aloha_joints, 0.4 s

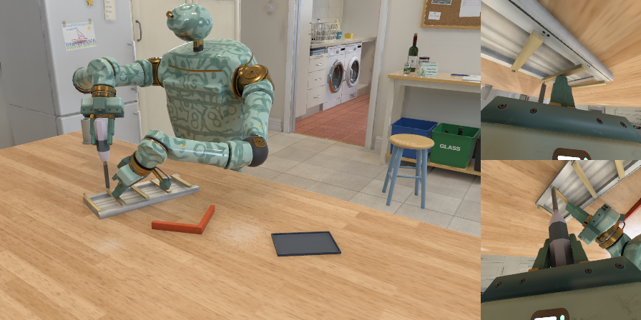R joints 105 10 -76 83 98 -92 60, 630 58 940, 40 33 -86, -64 77 0, 33. L joints 69 31 -46 81 109 -87 -19, 640 117 798, 15 -65 -74, 97 23 0, 0. Torso joints 177. Base. Camera 1323 1032 1286, -77 -55 -33, -58 81 1
[1.207, 0.544, -0.799, 1.408, 1.896, -1.514, -0.340, 0.00, 1.835, 0.177, -1.324, 1.450, 1.704, -1.604, 1.041, 0.30, 0.177, 0.000, 0.000, 0.000]

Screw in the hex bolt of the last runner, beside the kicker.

[1.206, 0.542, -0.801, 1.404, 1.894, -1.514, -0.340, 0.00, 1.837, 0.174, -1.327, 1.459, 1.701, -1.604, 1.054, 0.21, 0.176, 0.000, 0.000, 0.000]
